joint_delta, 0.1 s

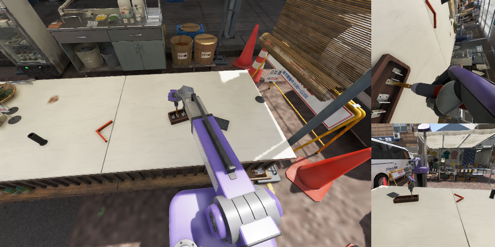R joints -10 82 129 25 -42 -93, 773 167 917, 55 -23 -80, 25 96 -11, 9, tips 15 35 121, 22 61 122, 4 55 121, -13 55 120, -28 55 107. Torso joints 683. Base. Head -5 54. Camera 30 165 1653, 58 -5 -81, -9 -100 0

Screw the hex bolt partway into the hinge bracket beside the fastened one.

R500501500499499501492t502513495i498490497m500500500r500500500l500500500 B500500500
